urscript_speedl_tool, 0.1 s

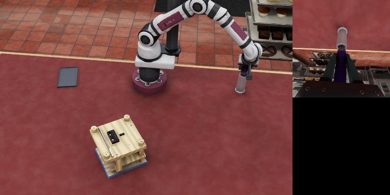R 440 1084 1295, 12 82 56, -98 0 21, 29. Camera 1224, -1 70 71, 100 1 0

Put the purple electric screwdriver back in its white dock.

speedl(in_tool([0.000, 0.000, 0.000, 0.00, 0.00, 0.00]), a=5)
rq_move(255)
